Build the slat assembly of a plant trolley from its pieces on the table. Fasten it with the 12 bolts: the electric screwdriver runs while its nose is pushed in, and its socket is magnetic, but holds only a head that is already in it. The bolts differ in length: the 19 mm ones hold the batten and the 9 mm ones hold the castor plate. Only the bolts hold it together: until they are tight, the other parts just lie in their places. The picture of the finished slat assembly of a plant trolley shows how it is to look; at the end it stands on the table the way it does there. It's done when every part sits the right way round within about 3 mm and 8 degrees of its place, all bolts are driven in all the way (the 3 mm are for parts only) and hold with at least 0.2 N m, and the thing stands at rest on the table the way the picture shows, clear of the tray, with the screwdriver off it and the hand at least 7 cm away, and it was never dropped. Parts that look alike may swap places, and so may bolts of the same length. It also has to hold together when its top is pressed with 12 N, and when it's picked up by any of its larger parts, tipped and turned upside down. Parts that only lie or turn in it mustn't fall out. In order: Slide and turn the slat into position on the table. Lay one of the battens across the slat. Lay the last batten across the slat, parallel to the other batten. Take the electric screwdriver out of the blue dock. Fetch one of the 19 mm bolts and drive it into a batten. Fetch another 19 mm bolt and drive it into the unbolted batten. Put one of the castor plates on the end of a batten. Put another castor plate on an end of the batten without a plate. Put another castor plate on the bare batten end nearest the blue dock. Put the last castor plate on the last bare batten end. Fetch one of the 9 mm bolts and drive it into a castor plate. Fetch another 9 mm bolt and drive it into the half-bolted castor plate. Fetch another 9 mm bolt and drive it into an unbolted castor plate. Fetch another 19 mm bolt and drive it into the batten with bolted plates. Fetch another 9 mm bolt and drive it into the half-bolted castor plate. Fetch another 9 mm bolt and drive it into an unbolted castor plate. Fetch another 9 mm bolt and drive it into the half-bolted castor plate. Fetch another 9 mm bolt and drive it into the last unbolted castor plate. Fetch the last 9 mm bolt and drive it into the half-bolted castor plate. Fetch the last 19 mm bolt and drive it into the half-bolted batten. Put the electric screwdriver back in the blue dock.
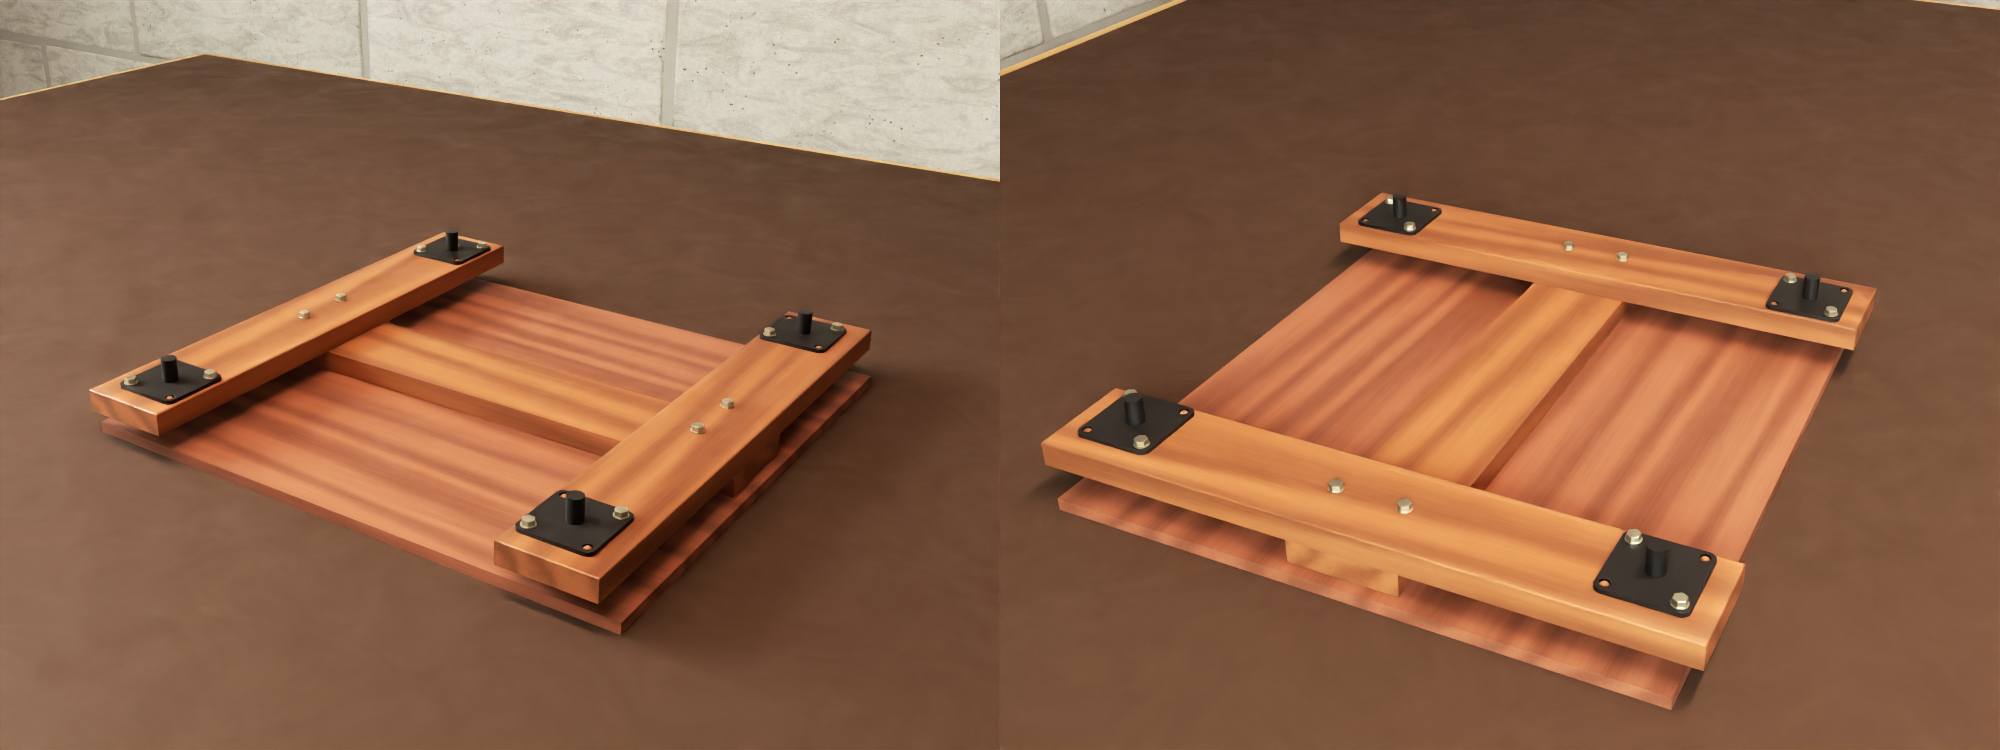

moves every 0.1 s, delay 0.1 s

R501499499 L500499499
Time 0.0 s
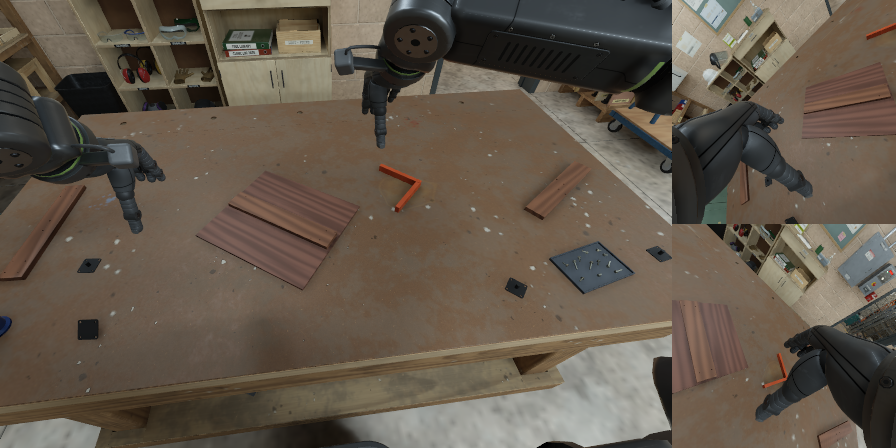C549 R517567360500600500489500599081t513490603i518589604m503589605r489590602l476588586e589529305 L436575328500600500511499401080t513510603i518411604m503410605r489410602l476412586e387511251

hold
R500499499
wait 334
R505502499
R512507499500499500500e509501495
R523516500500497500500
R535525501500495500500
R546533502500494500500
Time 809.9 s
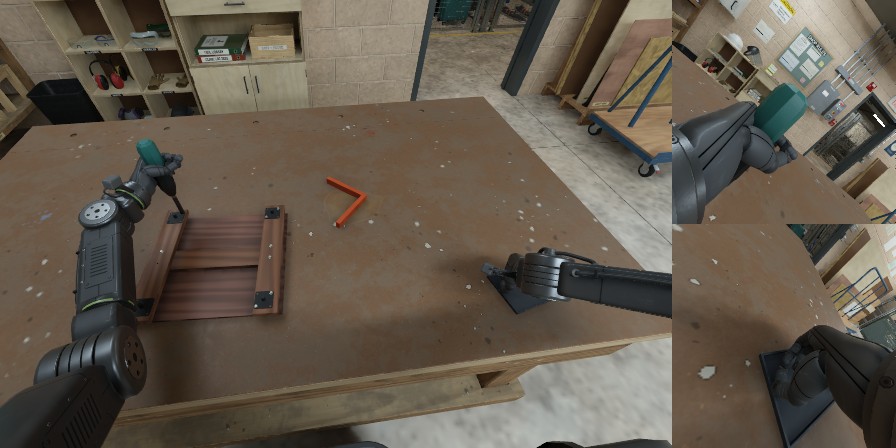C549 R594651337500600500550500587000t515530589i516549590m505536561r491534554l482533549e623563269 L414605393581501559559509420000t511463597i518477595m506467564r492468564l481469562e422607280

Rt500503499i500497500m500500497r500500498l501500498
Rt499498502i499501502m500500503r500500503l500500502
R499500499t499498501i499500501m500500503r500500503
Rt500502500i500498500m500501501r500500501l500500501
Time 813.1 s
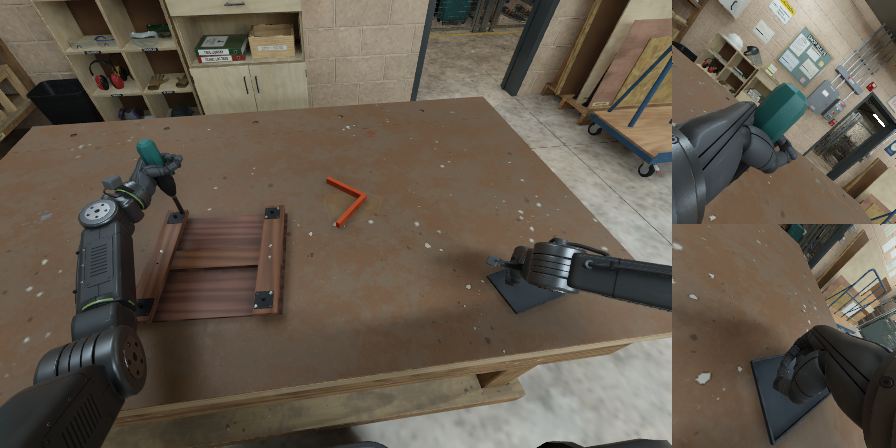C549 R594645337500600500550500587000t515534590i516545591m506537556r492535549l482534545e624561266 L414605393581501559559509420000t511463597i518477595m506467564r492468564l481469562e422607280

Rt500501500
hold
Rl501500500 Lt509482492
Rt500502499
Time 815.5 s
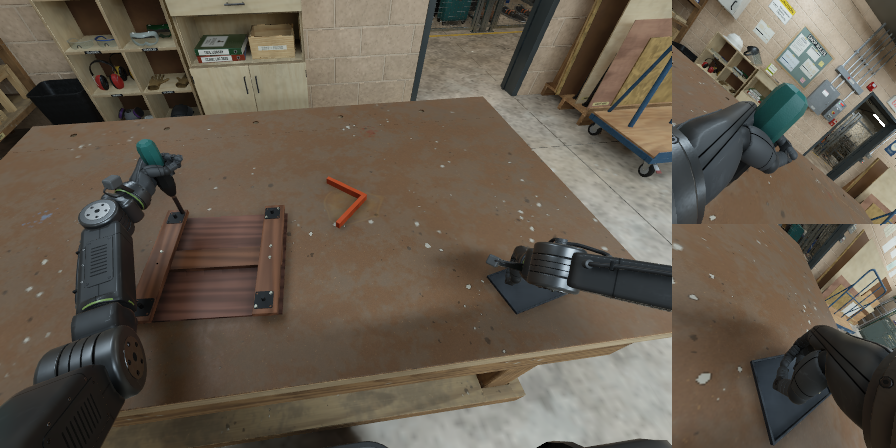C549 R594645337500600500550500587000t515534590i516545591m506537556r492535550l482534545e624561266 L414605393581501559559509420000t512463596i518478594m506467564r492468564l481469562e422607280

hold
hold
Li504517484
hold
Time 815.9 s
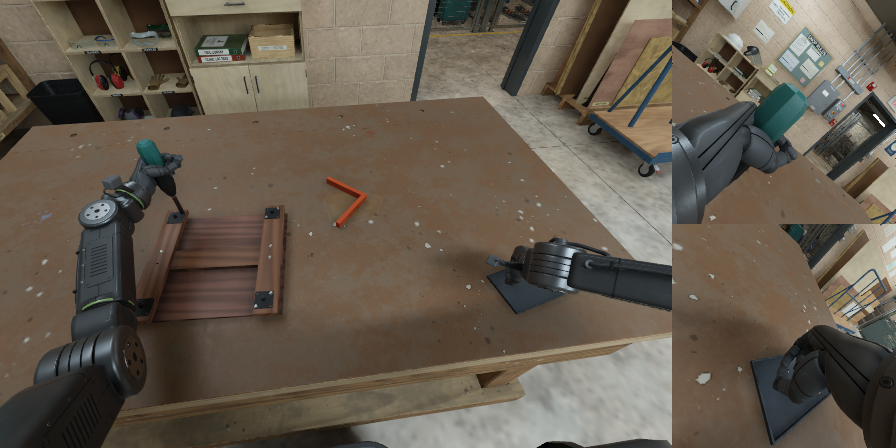C549 R594645337500600500550500587000t515534590i516545591m506537556r492535550l482534545e624561266 L414605393581501559559509420000t512463596i518478594m506467564r492468564l481469562e422607280

hold
hold
hold
hold
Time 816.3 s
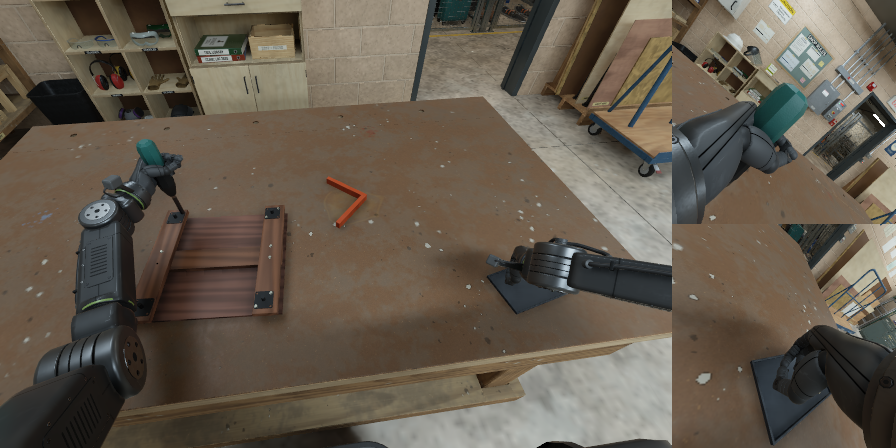C549 R594645337500600500550500587000t515534590i516545591m506537556r492535550l482534545e624561266 L414605393581501559559509420000t512463596i518477595m506467564r492468564l481469562e422607280

hold
hold
hold
R497498499500499500500 L500503500499500500500
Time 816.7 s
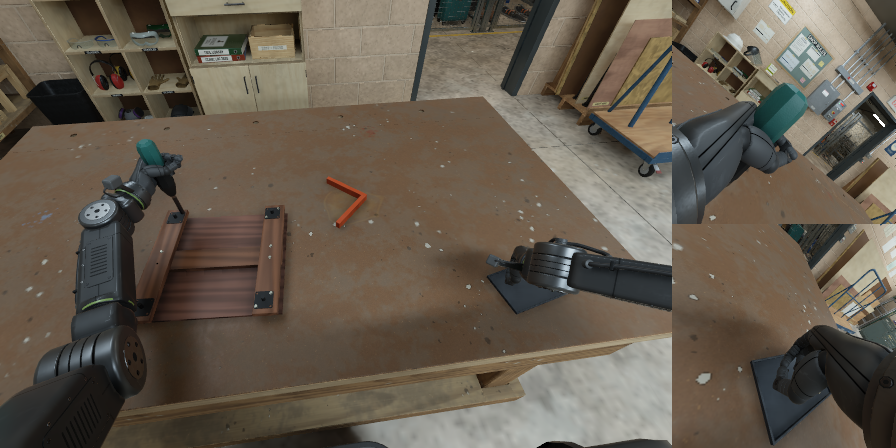C549 R594645337500600500550500587000t515534590i516545591m506537556r492535550l482534545e624561266 L414605393581501559559509420000t512463596i518478594m506467564r492468564l481469562e422607280

R492494497500498500500 L503499503497500502500
R484491494500495500500 L507498507494500505500i503516485
R472491488500491500500 L513500512490500509500
R462493483500487500500 L517505516487500512500
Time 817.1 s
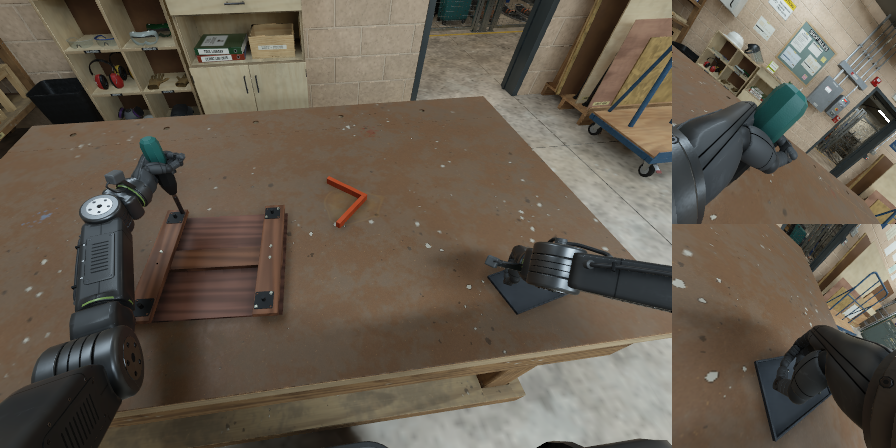C549 R592643335500600500547500588000t515534590i516545591m506537556r492535550l482534545e624561265 L416605395581506559559508419000t512463596i518478594m506467564r492468564l481469562e422607280

R456496480500485500500 L520510519484500515500i504517484
R452497479500483500500 L520513520483500516500
R451497479500482500500 L520515521482500517500
R451497480500482500500 L520515520481500517500
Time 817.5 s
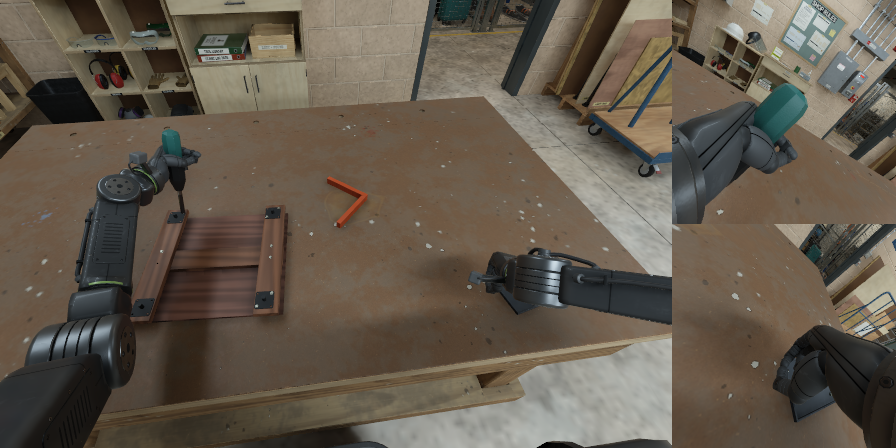C549 R578642330500600500532500595000t515534590i516545591m506537556r492535550l482534545e624562266 L422609401578529556557504418000t511463596i518477595m506467564r492468564l481469562e421603283

R451496481500482500500 L520510519481500518500
R451497482499482501500e491506520 L524505512481501516500
R451497483500481501500 L534500499480504511500
R453498484500481501500 L545499486479507505500
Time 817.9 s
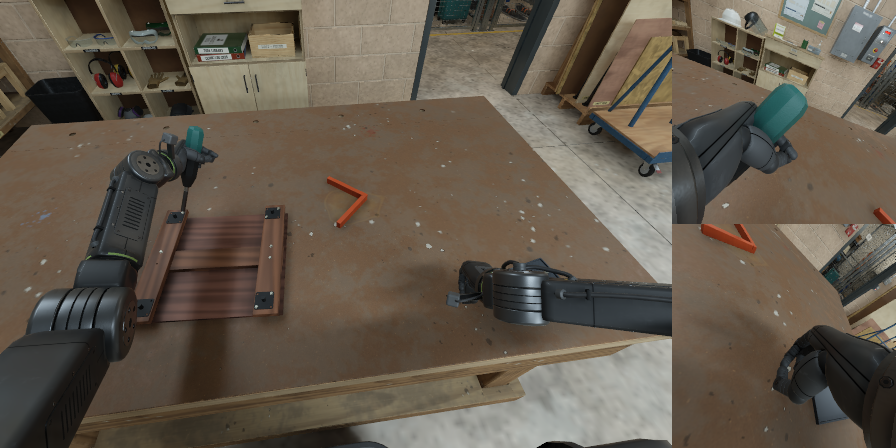C549 R563641324500600500513500599000t515534590i516545591m506537556r492535550l482534545e623564269 L429614405572552546556497417000t511463596i518478594m506467564r492468564l481469562e422595290

R454498486500481500500 L553500476479509501500
R454499487500481500500 L557503471479510499500
R455499488500481500500 L560506468479511497500e510504500
R456500490500481500500 L561508467479512496500e507501502
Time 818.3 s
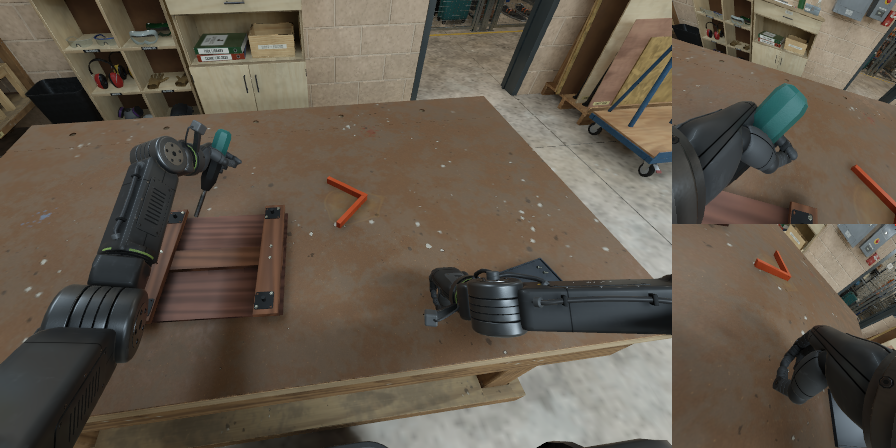C549 R548640320500600500492500600000t515534590i516545591m506537556r492535550l482534545e619567277 L446615398574562527549479415000t511463596i518478594m506467564r492468564l481469562e425595291

R458500491500481501500 L561509466479512496500i504516485e503496504
R459500492500481501500 L560510466479513496500e501492506
R461499493500481501500e480504525 L560510465479513496500e502490507
R461499493500481500500 L560511464479513496500i504517484e503488508
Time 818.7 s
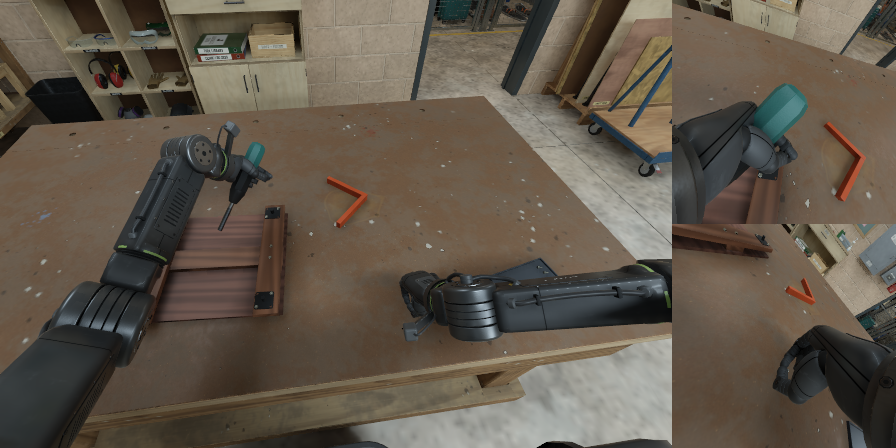C549 R535641318500600500472500596000t515534590i516545591m506537556r492535550l482534545e613570284 L465619387578562505538459417000t511463596i518478594m506467564r492468564l481469562e427596291

R462500494500481500500 L560511463480512496500e504486510
R463501496500481500500 L559512462480512496500e506484511
R464502497500481500500 L557513462480512496500e508483512
R465502499500481500500 L556514461480512496500e512483513
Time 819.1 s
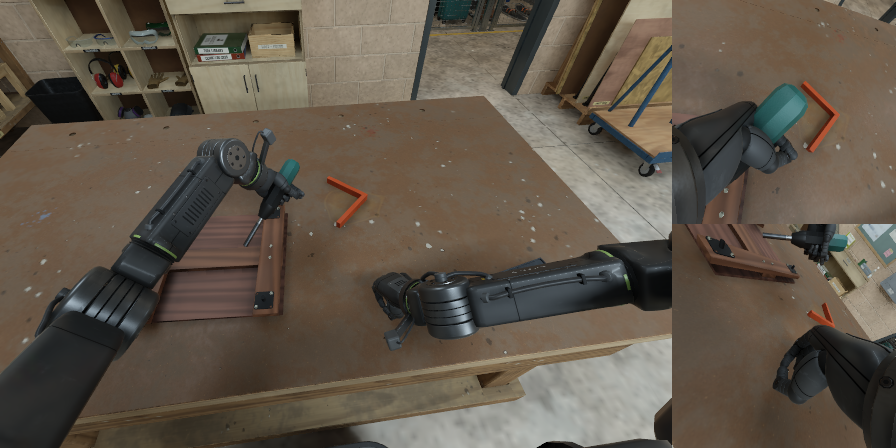C549 R523641316501600500453500588000t515534590i516545591m506537556r492535550l482534545e607571292 L484623375580557482526440424000t511463596i518477595m506467564r492468564l481469562e427593293

R466502500500481500500 L557514461480511496500t509482493e516484513
R468501502500481500500 L557514460481511496500e521484513
R470502502500482500500 L556515459481511497500e526487512
R473502503500483500500 L555515459482511497500t509481492e531489510
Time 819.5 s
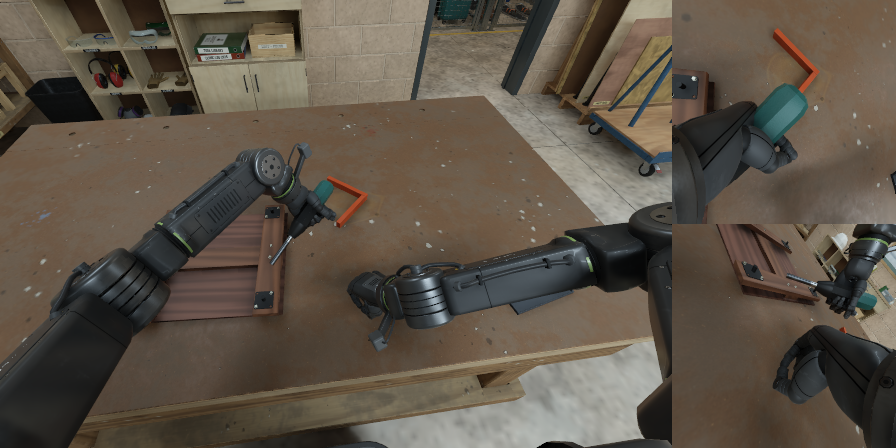C549 R513641317501600500436501576000t515534590i516545591m506537556r492535550l482534545e599571299 L502628362579548462515425436000t511463597i518478594m506467564r492468564l481469562e431588296

R478502502499486500500 L552515462483510497500
R484501502499490500500 L547513466485509497500i503517485e538496506
L537509474488507498500
L526505482492505499500i504517484e524494504
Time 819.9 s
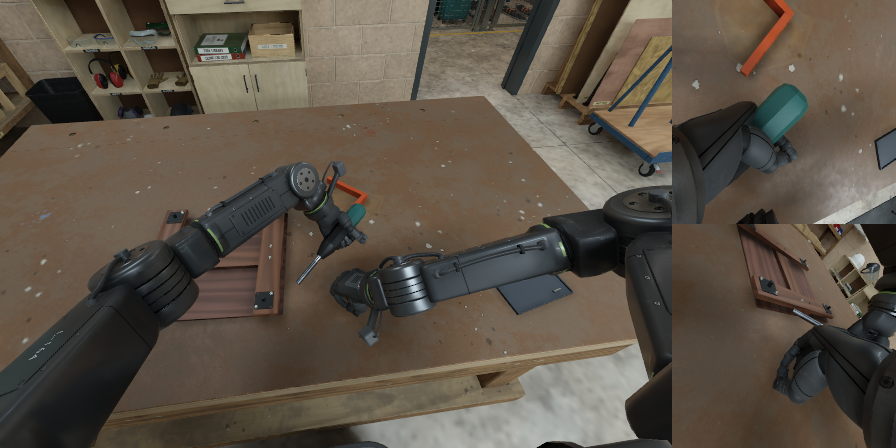C549 R506642318501600499425502566000t515534590i516545591m506537556r492535550l482534545e593569304 L518633350576536446506414450000t511463597i518477595m506467564r492468564l481469562e441587299

L514502489i504519481
L506500494498501500500
Li504518483
Li504517484
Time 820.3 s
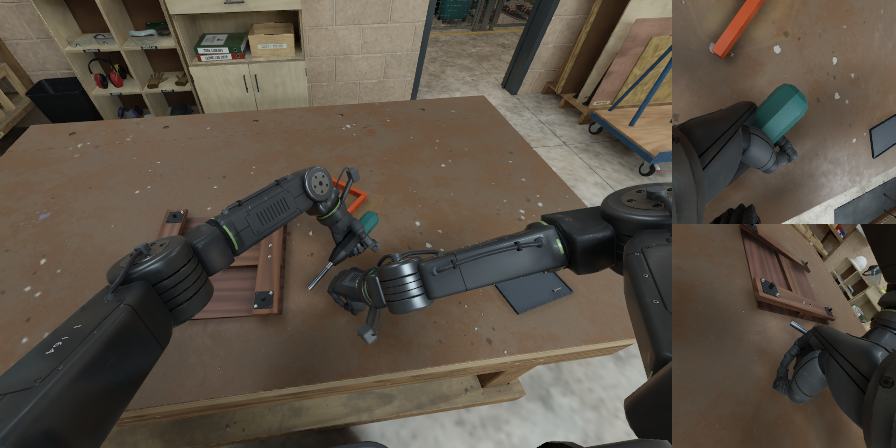C549 R505642318501600499424502565000t515534590i516545591m506537556r492535550l482534545e593569304 L523634347575532442503411454000t511463597i518478594m506467564r492468564l481469562e446586300

hold
Li504518483
hold
hold
L499498499501500501500
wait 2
R499499498
R493495497
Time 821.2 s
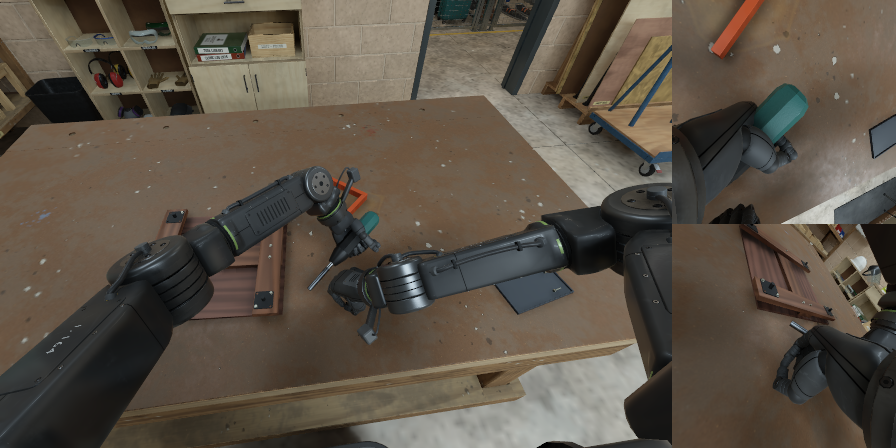C549 R505642318501600499424502565000t515534590i516545591m506537556r492535550l482534545e593569304 L523634347575533442503411454000t511463597i518477595m506467564r492468564l481469562e446586300

R484489496 Li504517484
R473483497
R464478498501500500500
R458479504
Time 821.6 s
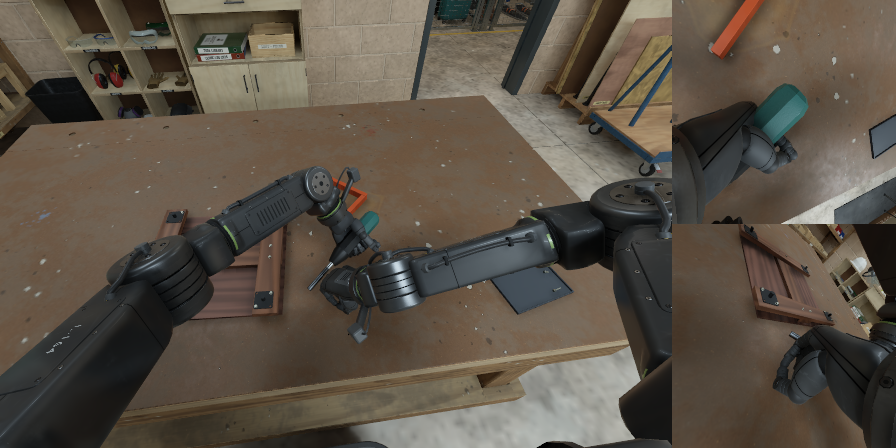C549 R500639318501600499424502565000t515534590i516545591m506537556r492535550l482534545e590569306 L523634347575533442503411454000t511463597i518477595m506467564r492468564l481469562e446586300

R454484511
R453490518e456495517
R454495521
R460497520
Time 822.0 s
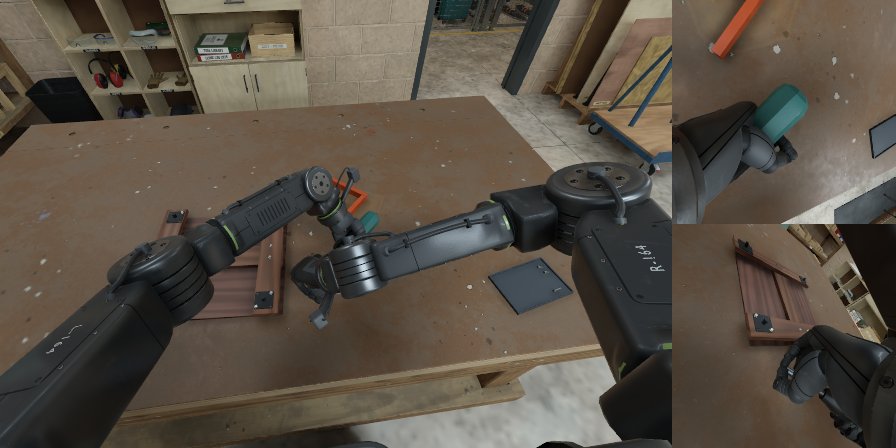C549 R487635322501600499424502565000t515534590i516545591m506537556r492535550l482534545e578568312 L523635347575533442503411454000t511463597i518477594m506467564r492468564l481469562e447586300

R469499516
R480499510
R489499505
Li503516485
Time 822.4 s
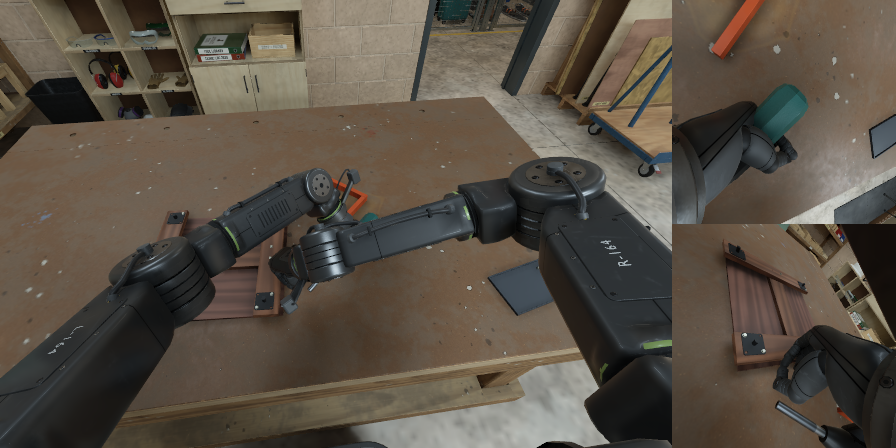C549 R477635327501600499424502565000t515534590i516545591m506537556r492535550l482534545e567568315 L523635347575533442503411454000t511463597i518478594m506467564r492468564l481469562e447586299

hold
hold
hold
Li504517484
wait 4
Rt499501500 Lt510481491
Li504517484
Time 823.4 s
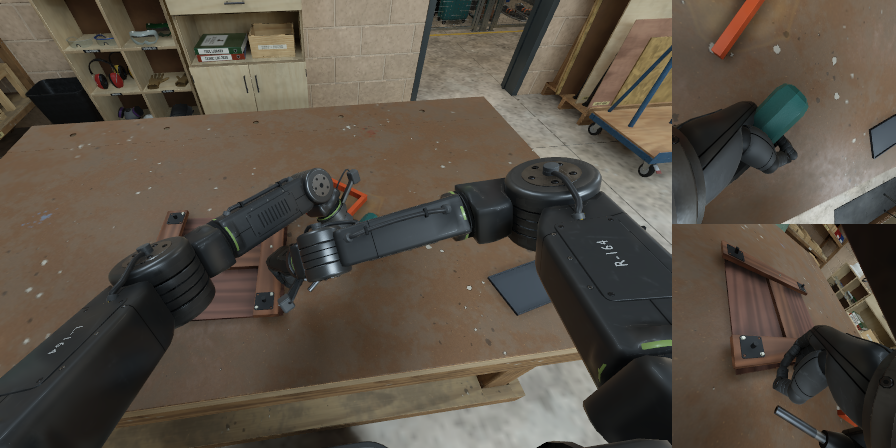C549 R476635327501600499424501565000t515534590i516545591m506537556r492535550l482534545e566568315 L523635347575533442503411454000t511463597i518477595m506467564r492468564l481469562e447586299

R504503497
R509508494i501497498 Lt509481492
R516514490t500502499
R520519488i500498499
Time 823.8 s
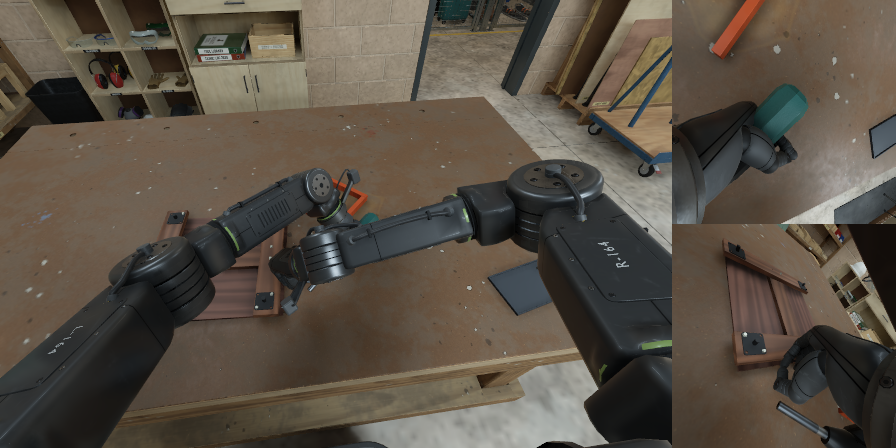C549 R478636326501600499424501565000t514534591i516544590m506537556r492535550l482534545e567569315 L523635347575533442503411454000t512463596i518477595m506467564r492468564l481469562e447586299

R520517490t501503499i500499501e517508495
R517512494t501502499
R495494502t501502499i500499500
Rt501502499 Li503517485
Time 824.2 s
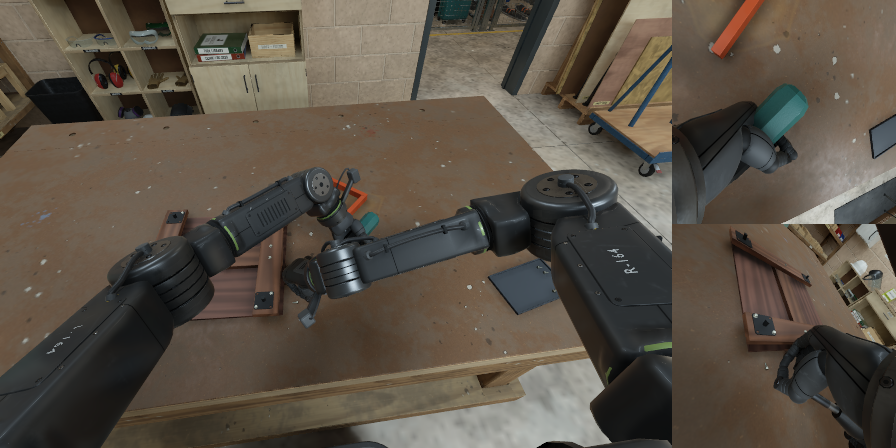C549 R484641324501600500424501565000t514535590i516544591m506537556r492535550l482534545e572571313 L523635347575533442504411454000t511463597i518478594m506467564r492468564l481469562e447586300

R488491502i500498499
hold
Li505519481
hold
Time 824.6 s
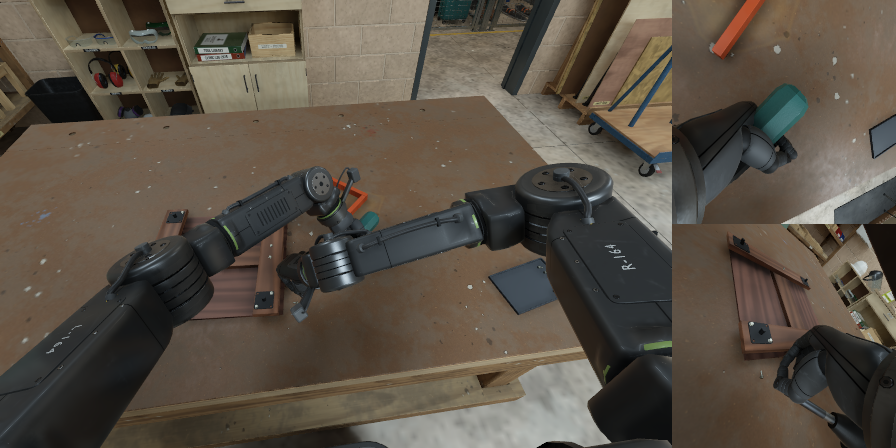C549 R481638325501600499424501565000t515535590i516543591m506537556r492535550l482534545e570570314 L523634347575533442503411454000t511463597i518476596m506467564r492468564l481469562e447586300

hold
Li504517484
Li503516485
hold
hold
Lt510481491i504517484
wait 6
Li503517485
Lt509481492
hold
Lt510482492i505519481
hold
hold
Li503517485
hold
hold
Li504519481
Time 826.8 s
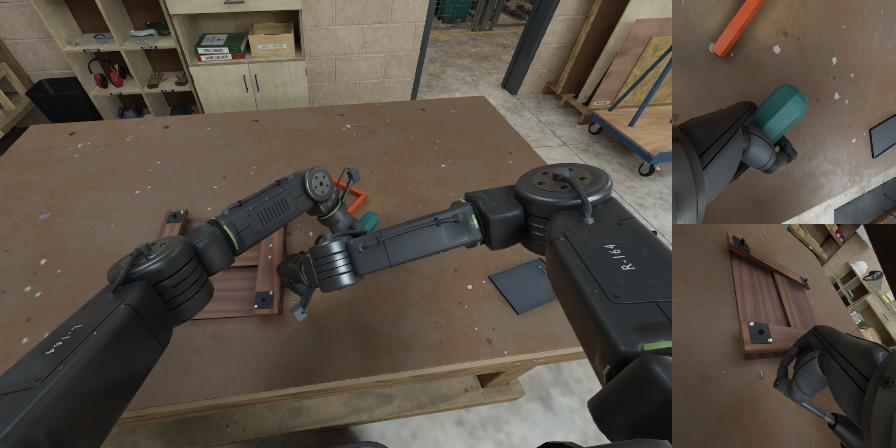C549 R481638325501600499424501565000t515535590i516543591m506537556r492535550l482534545e570570314 L523634347575533442503411454000t512463596i518478594m506467564r492468564l481469562e447586300

hold
hold
Li504517484
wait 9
Li503516485
hold
hold
hold
Li504517484
hold
hold
hold
hold
hold
R500496494
R501492487
R509490481
R522493478
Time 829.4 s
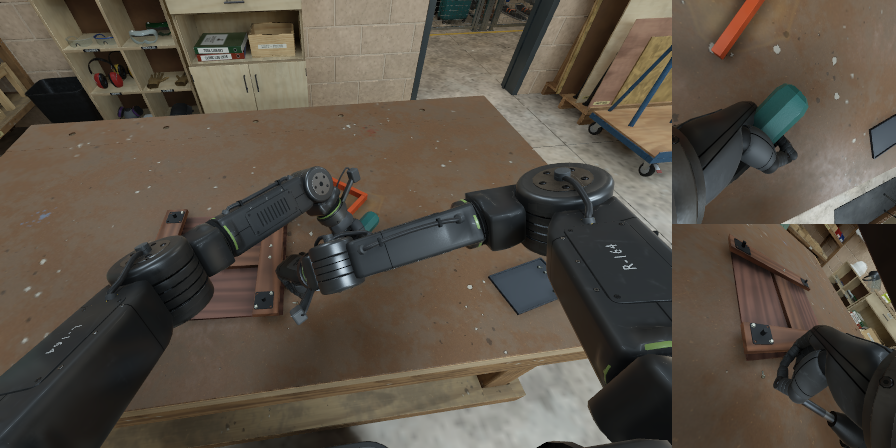C549 R481637323501600500424501565000t515535590i516543591m506537556r492535550l482534545e570569314 L523634347575533442503411454000t512463596i518478594m506467564r492468564l481469562e447586300

R534497480 Li503516485
R543502483
R545508489
R545514495
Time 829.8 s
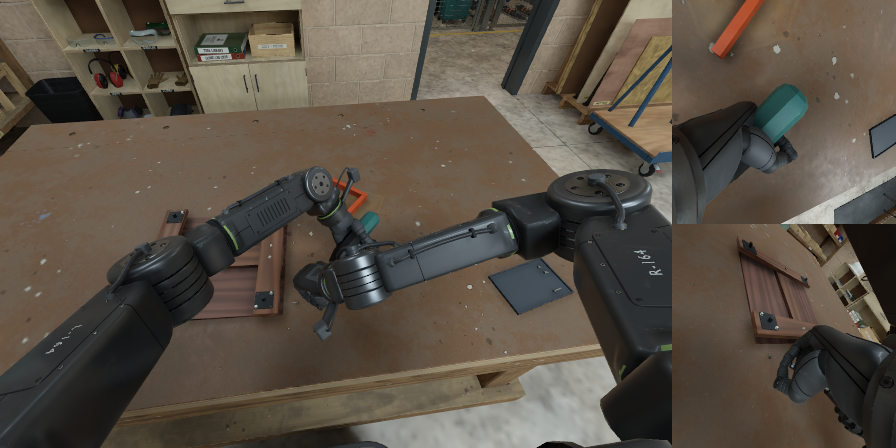C549 R491636317501600500424501565000t515535590i516543591m506537556r492535550l482534545e579570311 L523634347575533442503411454000t512463596i518478594m506467564r492468564l481469562e447586300

R538516500e534500482 Li504517484
R531515502
R520510501
R511506500
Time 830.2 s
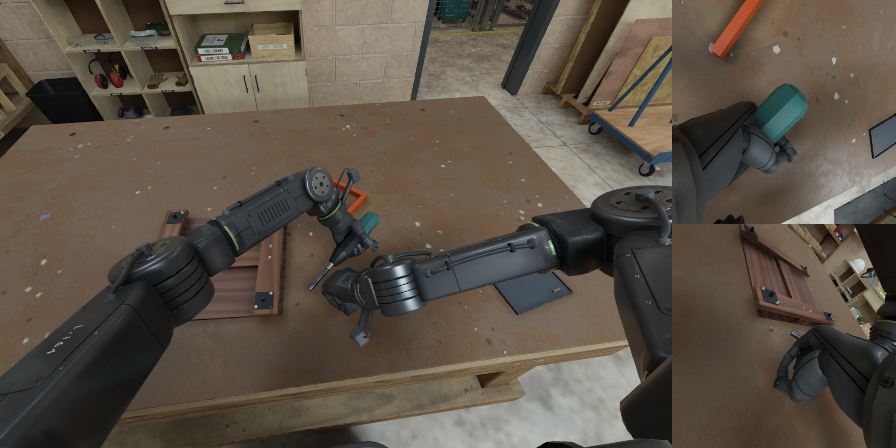C549 R503641317501600500424501565000t515535590i516543591m506537556r492535550l482534545e591571305 L523635347575533442503411454000t512463596i518477595m506467564r492468564l481469562e447586300

hold
hold
hold
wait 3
L495496498502501502500i503516485
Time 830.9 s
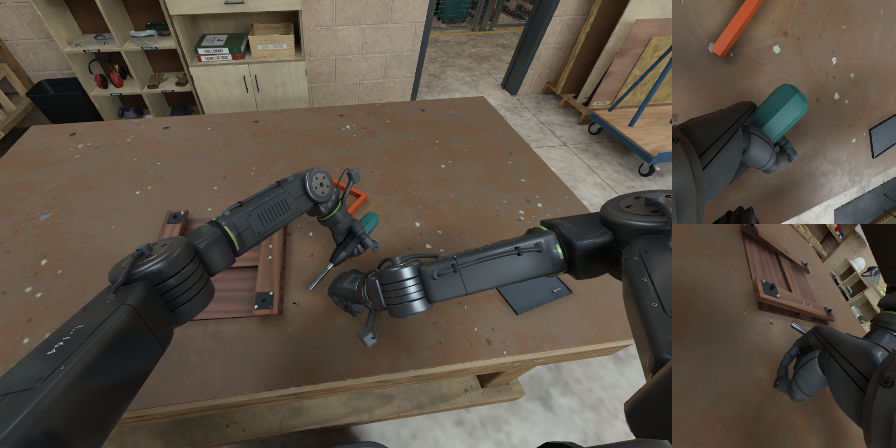C549 R505643318501600499424501565000t515535590i516543591m506537556r492535550l482534545e593571304 L523635347575533442503411454000t512463596i518478594m506467564r492468564l481469562e447586300

L488492496504501503500
L477485494507503506500
L464477492510505508500e455481502
L454471489513507510500i504517484
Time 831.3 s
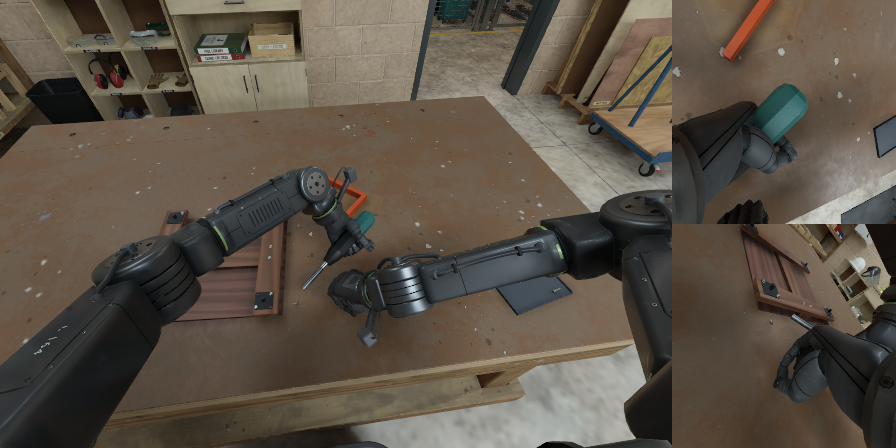C549 R505643318501600499424501565000t515535590i516543591m506537556r492535550l482534545e593571304 L519633346573538443506413450000t512463596i518478594m506467564r492468564l481469562e442585300

L446468487515508512500e441469498
L442468486516508513500
L439469486517508514500e443467489
L438472486518509514500e446462486
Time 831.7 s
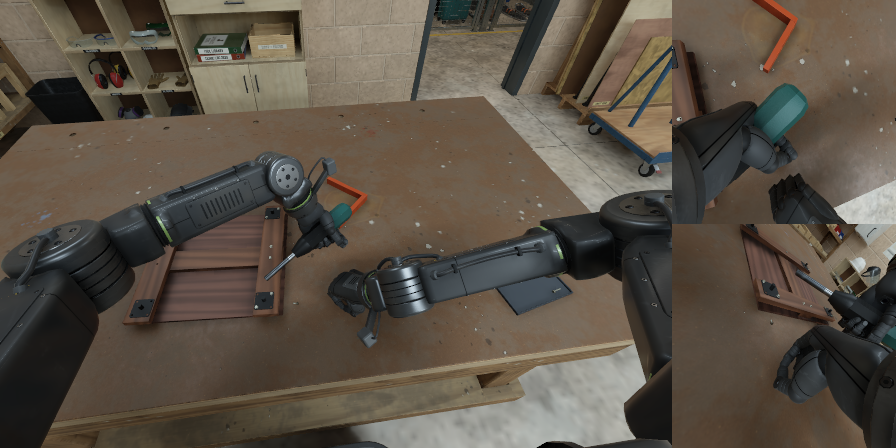C549 R505643318501600499424501565000t515535590i516543591m506537556r492535550l482534545e593571304 L503624343563555445511424436000t512463596i518477595m506467564r492468564l481469562e424577299

L437476486518509515500
L437479486518510515500e451467478
L435482486517509515500
L435485486517509515500i503517484
